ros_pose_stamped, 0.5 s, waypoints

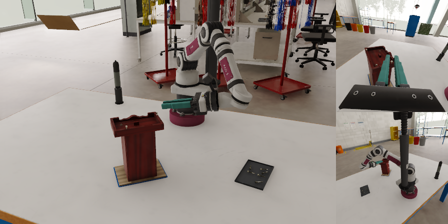R 407 73 247, 18 -97 -16, -98 -18 1, 12. Camera 1274 463 649, -83 -37 -41, -40 92 -2
pose: {position: {x: 0.4068, y: 0.0732, z: 0.2474}, orientation: {x: 0.588, y: -0.485, z: 0.495, w: 0.417}}
gripper: {position: 0.0119}

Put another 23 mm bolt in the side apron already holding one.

pose: {position: {x: 0.4002, y: 0.1739, z: 0.1950}, orientation: {x: 0.757, y: -0.523, z: 0.278, w: 0.276}}
